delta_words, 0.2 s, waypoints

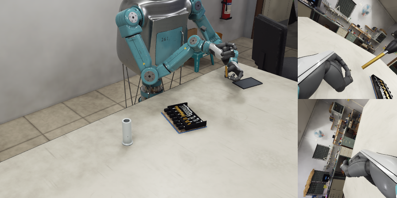R 414 506 1410, 96 -25 -14, -3 40 -92, 0, tips 36 63 103, 20 34 72, 6 33 71. L 417 716 1517, -64 31 -70, -76 -14 63, 0, tips 18 -41 105, 19 -53 107, 6 -45 63. Base. Camera 823, 0 48 88, 100 0 0

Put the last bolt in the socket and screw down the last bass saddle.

R right 14 down 2 away 14 tipaway 1 ccw 1 tipright 1t498503499i503510484m500510485 L left 6 up 10 near 4 tipnear 1 cw 1 open 1t500495497i501507496m500501501 B500500500
